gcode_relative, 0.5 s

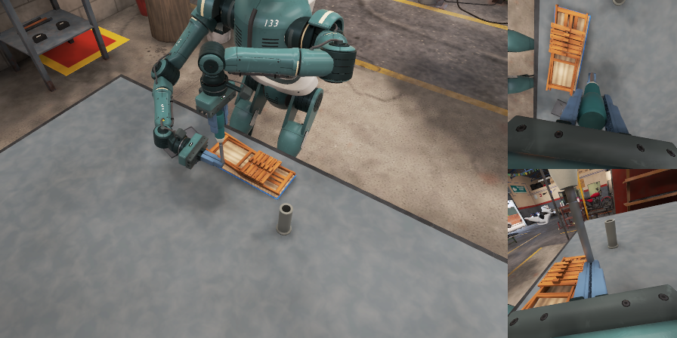R 493 117 869, -18 97 -17, 98 18 0, 2. L 491 128 1040, 0 0 -100, 100 1 0, 34. Base. Camera 1038 621 1704, -53 -37 -76, -57 82 0

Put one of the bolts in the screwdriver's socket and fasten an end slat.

T1 G91 G1 X-0.2 Y-0.3 Z0.0 A0.0 B0.0 C0.0 S8.6
T2 G91 G1 X0.0 Y0.8 Z2.1 A0.0 B0.0 C0.0 S0.0
